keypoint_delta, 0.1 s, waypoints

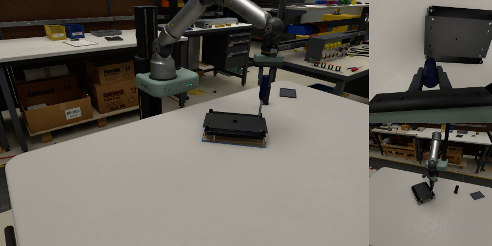R 347 356 1077, 0 100 0, -100 0 3, 29. Base. Camera 576, 0 46 89, 100 -1 0

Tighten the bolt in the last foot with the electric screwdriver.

R500480510472500501528500499 B500500500
